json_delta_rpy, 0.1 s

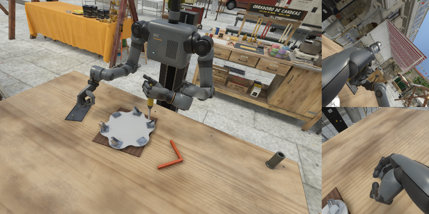R 583 -238 73, 42 63 -65, 60 -73 -31, 3, tips 17 33 108, 25 60 109, 6 44 75, -13 40 66. L 454 61 303, -36 -92 14, -93 34 -14, 0, tips 70 -93 79, 24 -38 70, 6 -37 69, -12 -33 65. Camera 1036 404 690, -72 -30 -63, -46 88 11

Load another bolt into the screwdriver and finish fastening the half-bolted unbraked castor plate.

{"right": {"position": {"x": 5.9, "y": -8.6, "z": -2.2}, "rotation": {"roll": -4.0, "pitch": 2.7, "yaw": -4.4}}, "left": {"position": {"x": 0.2, "y": 0.6, "z": -10.9}}}
